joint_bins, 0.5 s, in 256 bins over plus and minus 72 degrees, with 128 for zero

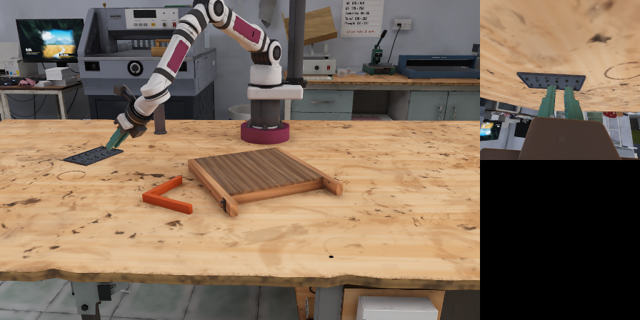R joints 36 59 81 -81 67 -68, 291 -432 62, -39 -64 -66, 85 -52 0, 12. Camera 1349 -32 384, -94 -4 -33, -4 100 -1

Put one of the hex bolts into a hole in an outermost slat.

138 144 122 93 127 144 38
